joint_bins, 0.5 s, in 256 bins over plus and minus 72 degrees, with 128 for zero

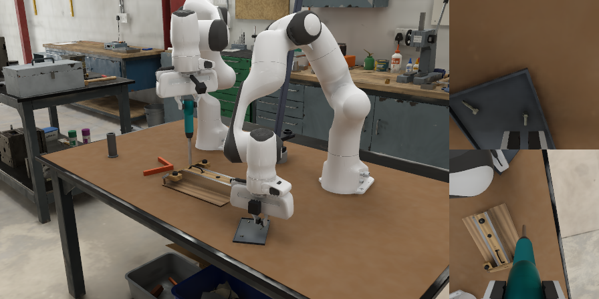R joints 44 20 -3 87 2 72 -34, 560 81 364, 1 2 -100, 97 -26 0, 34. L joints 44 30 -35 140 49 23 -21, 520 353 33, 0 0 -100, -23 97 0, 8. Camera 1456 1135 686, -67 -67 -33, -70 71 -1

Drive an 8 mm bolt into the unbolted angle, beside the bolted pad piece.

128 128 128 128 128 128 128 1 125 132 132 126 134 126 123 28
